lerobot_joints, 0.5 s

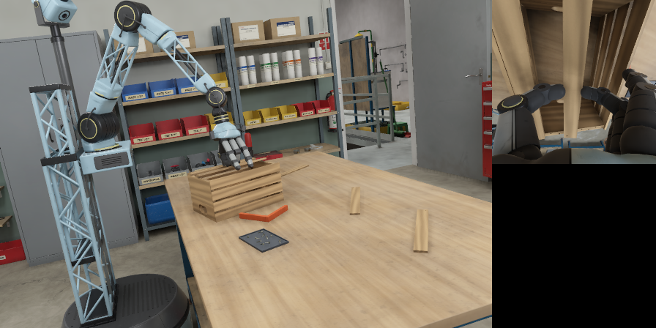R joints 36 29 5 117 -20 28 60, 561 -350 929, 5 -17 -98, 26 -95 17, 25, tips 0 -27 158, 30 94 176, 0 22 160, -30 103 174. Torso joints 505. Base. Camera 242 -1870 1250, 24 95 -20, 95 -27 -13
{"j1.pos": 36.1, "j2.pos": 29.2, "j3.pos": 5.1, "j4.pos": 116.9, "j5.pos": -19.9, "j6.pos": 27.9, "j7.pos": 59.8, "grip.pos": 16, "thumb_x.pos": 0.0, "thumb_y.pos": -26.9, "thumb_z.pos": 158.4, "index_x.pos": 30.3, "index_y.pos": 94.3, "index_z.pos": 176.2, "middle_x.pos": 0.0, "middle_y.pos": 21.5, "middle_z.pos": 160.1, "ring_x.pos": -30.3, "ring_y.pos": 102.7, "ring_z.pos": 173.5, "t1.pos": 504.6, "forward.pos": 0.0, "left.pos": 0.0, "turn_left.pos": 0.0}

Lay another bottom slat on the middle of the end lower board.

{"j1.pos": 35.9, "j2.pos": 29.6, "j3.pos": 4.9, "j4.pos": 117.0, "j5.pos": -20.0, "j6.pos": 27.4, "j7.pos": 60.0, "grip.pos": 7, "thumb_x.pos": 0.0, "thumb_y.pos": -17.1, "thumb_z.pos": 153.2, "index_x.pos": 30.3, "index_y.pos": 95.1, "index_z.pos": 176.1, "middle_x.pos": 0.0, "middle_y.pos": 7.4, "middle_z.pos": 152.7, "ring_x.pos": -30.3, "ring_y.pos": 108.3, "ring_z.pos": 169.3, "t1.pos": 504.6, "forward.pos": 0.0, "left.pos": 0.0, "turn_left.pos": 0.0}
